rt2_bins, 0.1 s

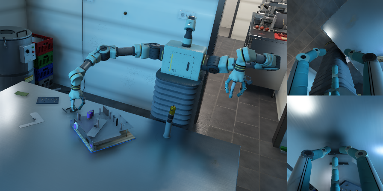R 475 -596 26, 0 0 -100, 58 -81 0, 28, tips 0 -22 146, 19 11 146, -19 11 147. L 356 369 361, -1 0 -100, 98 -17 -1, 55, tips 0 36 146, 31 -18 147, -31 -18 147. Base. Camera 1908 308 1025, -85 -26 -46, -34 93 11

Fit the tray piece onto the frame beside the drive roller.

0 128 128 128 128 128 128 205 128 128 128 128 128 128 128 128 128 128 128 128 128 128 128 155 128 128 128 128 128 128 128 128 128 128 128 128
